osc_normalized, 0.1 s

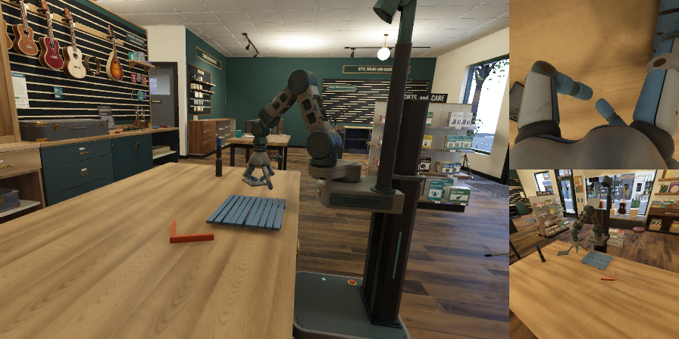R 449 -32 55, 0 0 -100, 84 55 0, 14, tips 0 -16 127, 124 0 138, 0 17 127, -124 0 138. Base. Camera 289 1224 398, 14 -97 -21, -99 -15 4

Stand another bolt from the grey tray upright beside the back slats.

[0.044, -0.122, 0.005, -0.007, 0.011, 0.109, 0.83, 0.000, 0.000, 0.000, 0.000, 0.000, 0.000, 0.000, 0.000, 0.000, 0.000, 0.000, 0.000, 0.000, 0.000, 0.000]
